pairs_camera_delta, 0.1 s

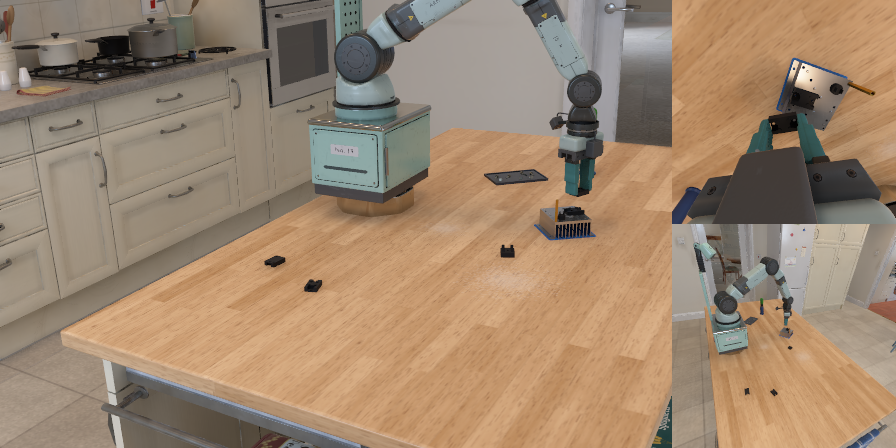R 549 -84 1791, 5 94 34, -82 23 -52, 37. Camera 642, -4 -94 -34

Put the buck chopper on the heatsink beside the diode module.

position x=-9 y=+2 z=-3 rotation rx=+0.4 ry=+8.9 rz=+3.2 grip=-37
